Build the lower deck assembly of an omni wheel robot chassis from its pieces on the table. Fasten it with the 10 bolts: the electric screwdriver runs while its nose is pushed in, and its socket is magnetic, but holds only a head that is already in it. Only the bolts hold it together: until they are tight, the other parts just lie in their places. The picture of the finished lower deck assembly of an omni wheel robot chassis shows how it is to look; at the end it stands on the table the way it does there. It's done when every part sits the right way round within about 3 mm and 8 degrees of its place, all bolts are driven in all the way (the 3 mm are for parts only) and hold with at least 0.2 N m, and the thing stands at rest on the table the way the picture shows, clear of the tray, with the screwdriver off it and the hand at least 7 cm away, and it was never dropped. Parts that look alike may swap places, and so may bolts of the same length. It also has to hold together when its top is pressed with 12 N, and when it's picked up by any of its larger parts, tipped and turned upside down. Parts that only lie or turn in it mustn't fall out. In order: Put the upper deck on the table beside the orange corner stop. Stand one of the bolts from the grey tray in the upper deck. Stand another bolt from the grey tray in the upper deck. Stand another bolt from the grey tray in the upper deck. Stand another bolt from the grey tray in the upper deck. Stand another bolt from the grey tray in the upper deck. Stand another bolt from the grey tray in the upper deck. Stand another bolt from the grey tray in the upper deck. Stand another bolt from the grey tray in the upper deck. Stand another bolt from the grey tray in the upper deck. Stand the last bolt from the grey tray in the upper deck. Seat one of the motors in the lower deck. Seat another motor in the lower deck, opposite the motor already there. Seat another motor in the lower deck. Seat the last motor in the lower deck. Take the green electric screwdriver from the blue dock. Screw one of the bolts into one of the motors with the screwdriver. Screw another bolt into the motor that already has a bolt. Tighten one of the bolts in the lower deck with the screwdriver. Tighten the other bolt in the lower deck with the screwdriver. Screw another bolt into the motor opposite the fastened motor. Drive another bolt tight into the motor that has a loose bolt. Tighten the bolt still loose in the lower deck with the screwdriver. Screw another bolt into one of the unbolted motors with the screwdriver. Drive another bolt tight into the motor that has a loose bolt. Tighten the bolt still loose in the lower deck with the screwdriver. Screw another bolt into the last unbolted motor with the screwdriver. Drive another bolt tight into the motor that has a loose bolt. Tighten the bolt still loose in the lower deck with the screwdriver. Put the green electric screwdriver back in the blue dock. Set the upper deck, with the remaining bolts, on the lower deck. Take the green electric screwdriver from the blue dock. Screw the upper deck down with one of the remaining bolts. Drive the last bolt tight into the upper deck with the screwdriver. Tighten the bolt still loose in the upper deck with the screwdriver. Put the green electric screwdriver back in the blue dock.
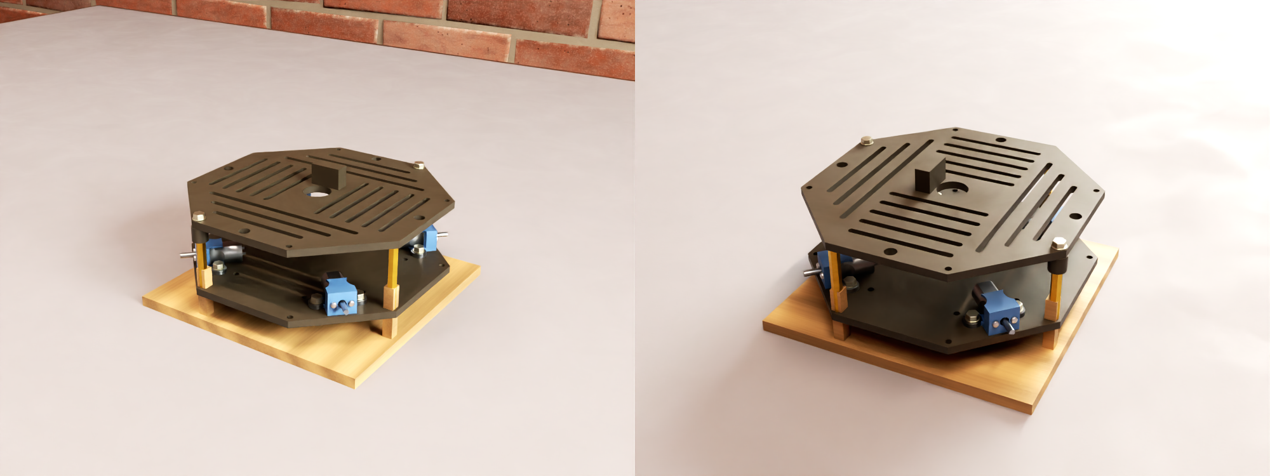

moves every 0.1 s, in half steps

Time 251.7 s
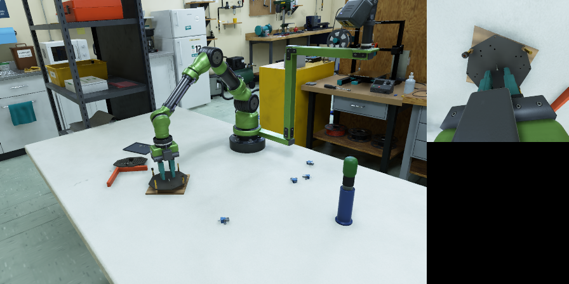C522 R447638506500600500409500458028e494535549

hold
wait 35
R500504500
R500510500
R500512500
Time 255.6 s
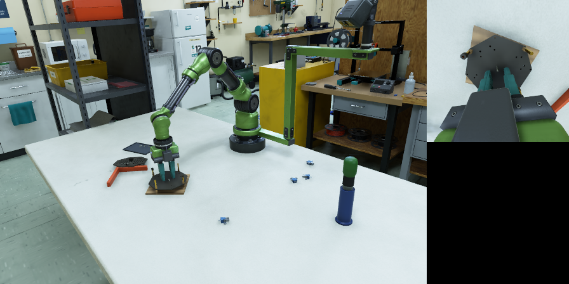C522 R447640506500600500409500458028e494535548

hold
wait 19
R500500500500500500493
hold
hold
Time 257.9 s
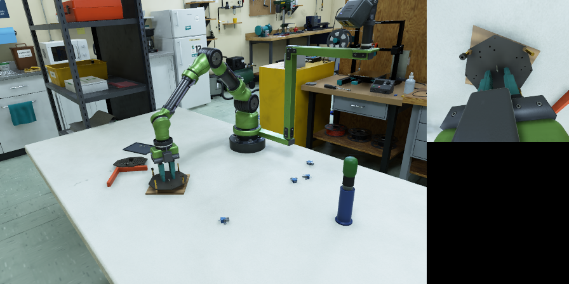C522 R447640506500600500409500458022e494536548

R500500500500500500493
hold
R500500500500500500494
hold
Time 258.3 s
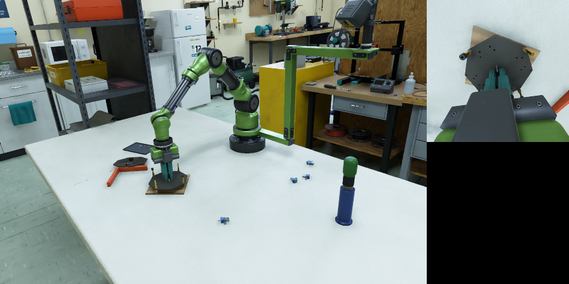C522 R447640506500600500409500458008e494536548

R500500500500500500497
hold
hold
hold
R500500500500500500497
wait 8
R500498500504500501500
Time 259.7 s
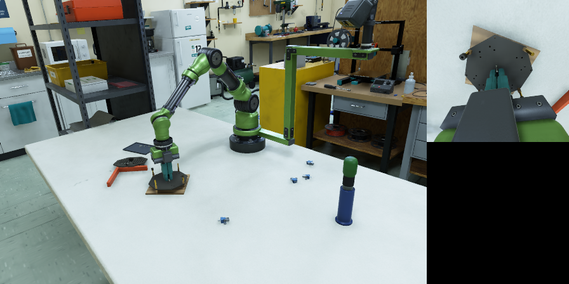C522 R447640506500600500409500458006e494536548

R500494500521500509500
R500488500538500517500
R500486500545500523500
R500486500549500525500
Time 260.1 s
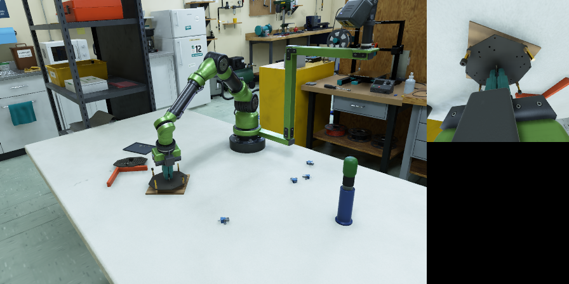C522 R447638507488595527409500458006e499539539

R500486500551500525500
R500486500551500525500
R500486500551500525500
R500486498551500525500
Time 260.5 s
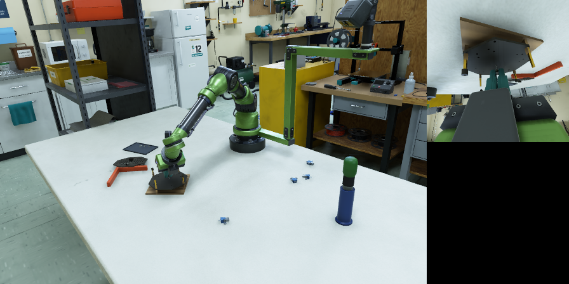C522 R447634506472575560409500458006e507552525

R500486500551500525500
R500488500551500523500
R500488502551500523500
R500490502549500523500
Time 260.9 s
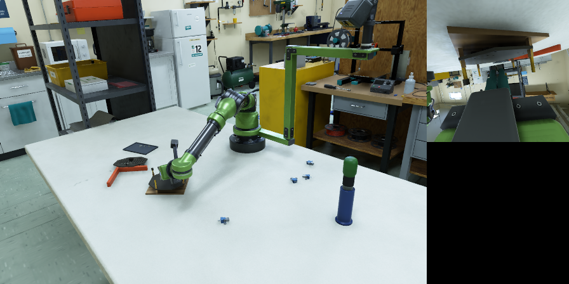C522 R447632506462541583409499458006e512571515

R500502502544500520500
R500512500534500517500
R500510500519500509500
hold
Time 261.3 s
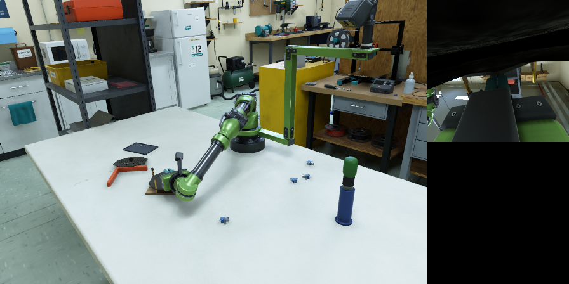C522 R447633506459520589409499458006e513588511

hold
hold
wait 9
R498504500
R498510500
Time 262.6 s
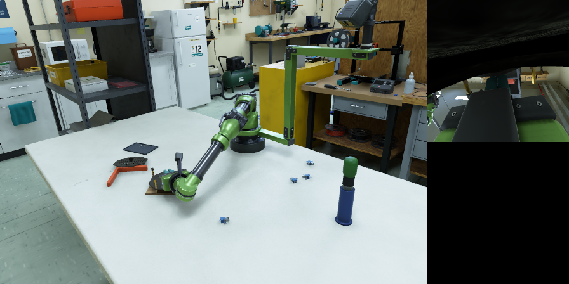C522 R447633506459520589409500458006e513588511

R498512500
hold
hold
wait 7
R500500500502500500514
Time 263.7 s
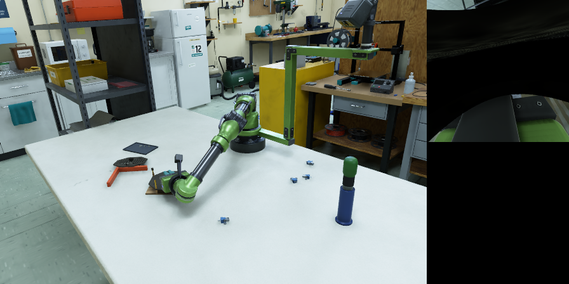C522 R447635506459520589409500458006e512590512

hold
hold
hold
hold
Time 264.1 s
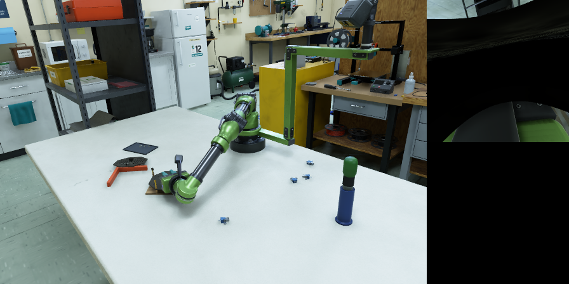C522 R447635506459519589409500458020e512590511

hold
hold
hold
hold
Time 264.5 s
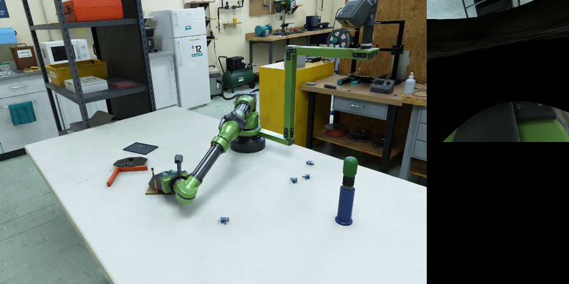C522 R447635506459519589409500458020e512590511

hold
hold
hold
R500500500498500500500
R500500498485500492500
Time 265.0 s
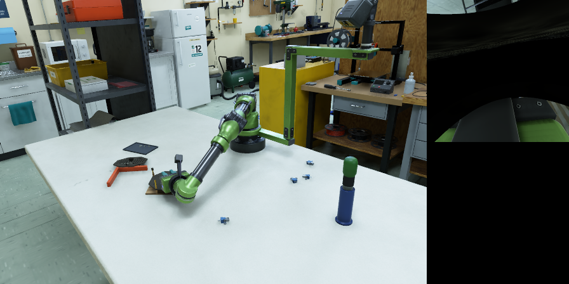C522 R447635506459521589409500458020e512590511

R501500496466500483500
R503500496453500477500
R505502497449500475500
R505502495447500474500
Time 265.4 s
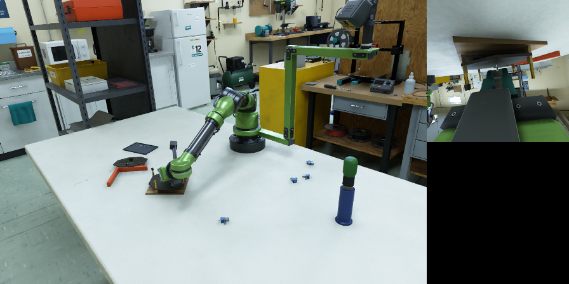C522 R448635506465556575409500458020e510570515

R505500495447500474500
R503498494449500475500
R501498494449500477500
R501498496447502476500
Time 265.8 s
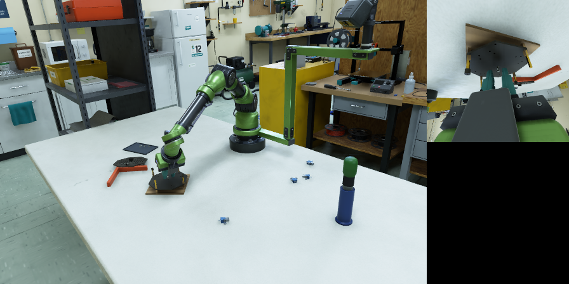C522 R448635504478585547409500458020e505549527

R501498496447500474500
R501500496449500475500
R503498494449500475500
R503498494451500475500
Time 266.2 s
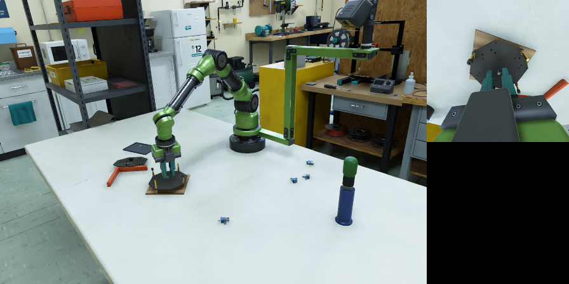C522 R449634503495599511409500458020e498537542

R503498494453500477500
R501500496468500485500
R500500498487500494500
R500500500
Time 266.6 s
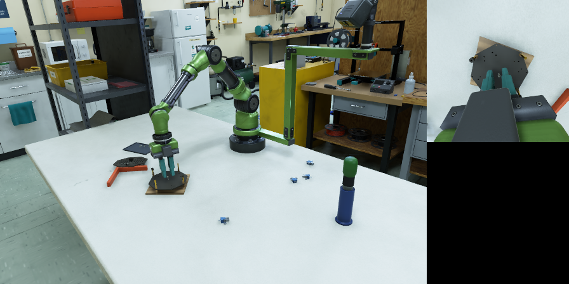C522 R449634503504600492409500458020e493533552

hold
hold
hold
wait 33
R500504500
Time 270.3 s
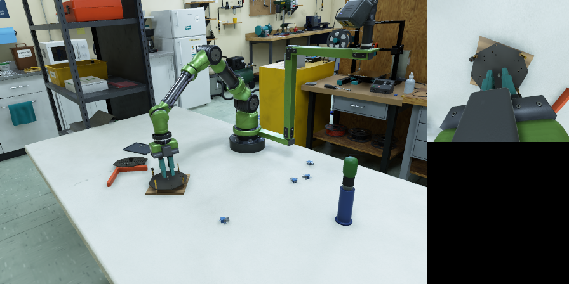C522 R449634503504600492409500458020e493533552

R500512498
R502518498
hold
R500504500
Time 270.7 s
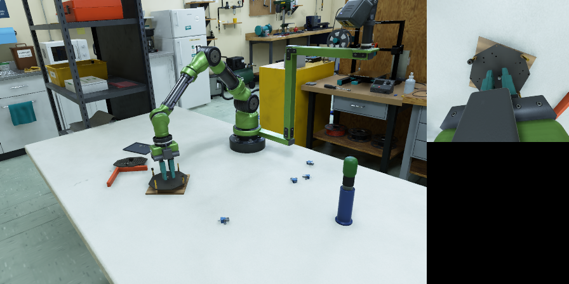C522 R449637503504600492409500458020e492535551

hold
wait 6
R500500500502500500494
hold
R500500500500500500500
